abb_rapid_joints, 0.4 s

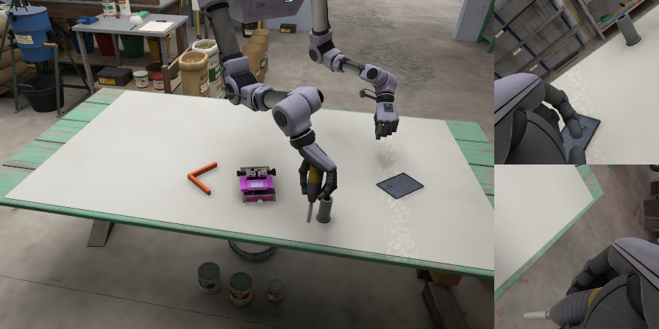R joints 24 0 85 12 -77 -56, 603 -254 225, 16 -31 -94, 65 75 -13, 26, tips 15 25 124, 22 67 125, 5 65 125, -12 60 122, -31 61 110. L joints -11 18 105 48 -56 -44, 419 269 123, 13 -11 -98, -76 63 -17, 1, tips 16 -35 108, 22 -58 110, 5 -43 74, -11 -40 66, -27 -38 59. Torso joints 605. Base. Camera 1101 -818 827, -67 47 -58, 56 83 1
T_ROB_R: MoveAbsJ [24.1,-0.4,85.1,11.7,-77.0,-55.6], vmax, fine, tool0;
T_ROB_R: g_MoveTo 26.2;
T_ROB_R: Set_thumb [14.7,24.9,123.8];
T_ROB_R: Set_index [22.2,67.0,125.4];
T_ROB_R: Set_middle [5.0,65.2,125.2];
T_ROB_R: Set_ring [-11.9,60.3,121.7];
T_ROB_R: Set_little [-31.0,60.9,109.7];
T_ROB_L: MoveAbsJ [-10.8,18.0,104.6,48.4,-56.0,-44.2], vmax, fine, tool0;
T_ROB_L: g_MoveTo 0.6;
T_ROB_L: Set_thumb [15.8,-35.1,108.1];
T_ROB_L: Set_index [21.9,-58.1,109.8];
T_ROB_L: Set_middle [5.0,-43.4,73.9];
T_ROB_L: Set_ring [-11.3,-39.9,65.9];
T_ROB_L: Set_little [-27.1,-37.8,59.3];
Set_torso [605.4];
Set_base [0.0,0.0,0.0];

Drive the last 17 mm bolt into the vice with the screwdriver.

T_ROB_R: MoveAbsJ [23.3,0.0,86.8,13.7,-78.3,-57.0], vmax, fine, tool0;
T_ROB_R: g_MoveTo 11.2;
T_ROB_R: Set_thumb [19.0,62.9,107.9];
T_ROB_R: Set_index [20.3,42.1,115.5];
T_ROB_R: Set_middle [5.0,53.4,121.0];
T_ROB_R: Set_ring [-11.5,61.0,121.7];
T_ROB_R: Set_little [-31.0,61.7,109.7];
T_ROB_L: MoveAbsJ [-9.5,16.6,103.2,46.8,-56.5,-44.3], vmax, fine, tool0;
T_ROB_L: g_MoveTo 0.8;
T_ROB_L: Set_thumb [15.8,-35.0,108.1];
T_ROB_L: Set_index [21.8,-58.2,109.8];
T_ROB_L: Set_middle [5.0,-43.4,73.5];
T_ROB_L: Set_ring [-11.4,-39.8,65.8];
T_ROB_L: Set_little [-27.1,-37.8,59.4];
Set_base [0.2,0.2,0.0];
